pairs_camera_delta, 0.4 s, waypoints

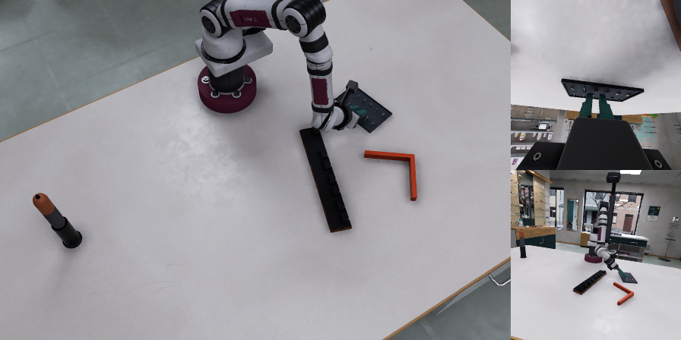R 292 -166 1438, 52 -17 84, -74 -57 35, 12. Camera 1184, -1 -51 -86

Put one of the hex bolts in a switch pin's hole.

position x=+0 y=+4 z=+6
